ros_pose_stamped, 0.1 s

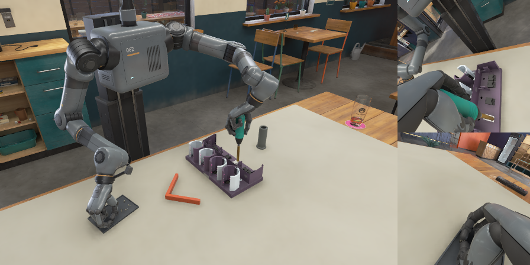R 396 -424 1, 27 7 -96, 22 -97 -1, 0, tips 18 36 107, 24 53 108, 6 44 67, -13 41 60. L 543 118 173, 14 -2 -99, 86 50 11, 28, tips 17 -26 123, 26 -71 124, 6 -69 124, -14 -43 56. Base. Camera 1042 -695 731, -57 64 -51, 75 66 -1
right_pose: {position: {x: 0.3960, y: -0.4237, z: 0.0013}, orientation: {x: -0.984, y: -0.111, z: -0.140, w: 0.021}}
right_gripper: {position: 0.0000}
right_thumb: {thumb_x: 0.0176, thumb_y: 0.0363, thumb_z: 0.1068}
right_index: {index_x: 0.0245, index_y: 0.0527, index_z: 0.1082}
right_middle: {middle_x: 0.0056, middle_y: 0.0437, middle_z: 0.0675}
right_ring: {ring_x: -0.0134, ring_y: 0.0414, ring_z: 0.0599}
left_pose: {position: {x: 0.5427, y: 0.1182, z: 0.1733}, orientation: {x: 0.499, y: 0.864, z: 0.027, w: 0.067}}
left_gripper: {position: 0.0279}
left_thumb: {thumb_x: 0.0172, thumb_y: -0.0257, thumb_z: 0.1233}
left_index: {index_x: 0.0257, index_y: -0.0707, index_z: 0.1244}
left_middle: {middle_x: 0.0056, middle_y: -0.0694, middle_z: 0.1240}
left_ring: {ring_x: -0.0136, ring_y: -0.0428, ring_z: 0.0563}
base: {forward: 0.0000, left: 0.0000, turn_left: 0.000}

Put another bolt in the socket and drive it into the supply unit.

right_pose: {position: {x: 0.3951, y: -0.4241, z: 0.0022}, orientation: {x: -0.984, y: -0.110, z: -0.140, w: 0.022}}
right_thumb: {thumb_x: 0.0175, thumb_y: 0.0375, thumb_z: 0.1062}
right_index: {index_x: 0.0244, index_y: 0.0508, index_z: 0.1073}
right_middle: {middle_x: 0.0056, middle_y: 0.0437, middle_z: 0.0674}
right_ring: {ring_x: -0.0132, ring_y: 0.0416, ring_z: 0.0605}
left_pose: {position: {x: 0.5426, y: 0.1178, z: 0.1746}, orientation: {x: 0.499, y: 0.864, z: 0.028, w: 0.067}}
left_gripper: {position: 0.0124}
left_thumb: {thumb_x: 0.0196, thumb_y: -0.0516, thumb_z: 0.1144}
left_index: {index_x: 0.0266, index_y: -0.0573, index_z: 0.1213}
left_middle: {middle_x: 0.0046, middle_y: -0.0578, middle_z: 0.1198}
left_ring: {ring_x: -0.0134, ring_y: -0.0421, ring_z: 0.0569}
